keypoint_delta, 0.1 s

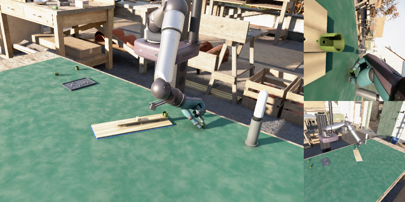R 230 588 999, 61 71 -35, 50 0 87, 7, tips 15 31 125, 15 62 126, 7 44 65, -10 42 57, -21 41 52. Base. Camera 604, 2 44 90, 100 -5 0

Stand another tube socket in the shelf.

R500500500503500506497500494t500508498i501493497m500500500r500500500l500500500 B500500500
